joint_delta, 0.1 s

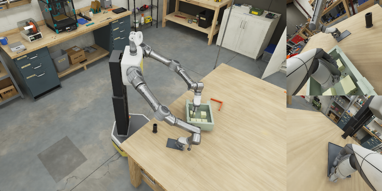R joints 48 58 -70 48 110 -94 -151, 508 -571 6, 0 0 -100, -82 58 0, 0, tips 18 38 122, 19 63 123, 7 47 80, -11 44 72. L joints 71 2 -63 59 80 -61 -33, 645 -210 134, 2 8 -100, 6 99 8, 21, tips 16 -31 133, 27 -67 134, 7 -70 134, -11 -46 60. Torso joints 775. Base. Camera 288 -1589 1554, -7 73 -68, 100 8 -1

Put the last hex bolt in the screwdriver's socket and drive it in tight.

R499497500496500502497502t500500500i499504503m500500500r500500500 L500502501501500500498485t493466486i497513495m499518491r500501500 B500500500
